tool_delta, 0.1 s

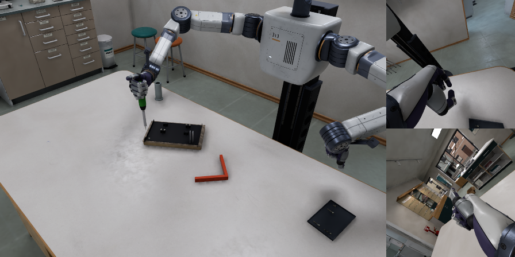R -172 530 977, 53 -5 -85, -85 -3 -52, 0, tips 54 100 78, 23 34 62, 5 29 64, -11 31 69, -28 42 75. L 535 735 780, 22 97 -11, -44 0 -90, 1, tips 17 -35 106, 19 -59 108, 6 -43 74, -10 -40 66, -21 -39 60. Base. Camera 856, 0 59 81, 100 0 0

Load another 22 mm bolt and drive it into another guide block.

R502499502500499500500t500500500i499501500m500504495r500502497l500501500 L502500501500500500499t500499499m500500499r500500501l500500500 B496548443
